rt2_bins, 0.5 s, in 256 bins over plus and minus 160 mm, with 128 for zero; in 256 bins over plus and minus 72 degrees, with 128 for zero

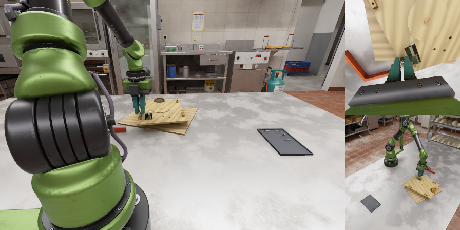R 410 -10 62, 0 0 -100, -13 -99 0, 13. Camera -174 -122 314, 90 -2 -43, -3 -100 -1

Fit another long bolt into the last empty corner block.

0 129 125 135 128 128 129 228
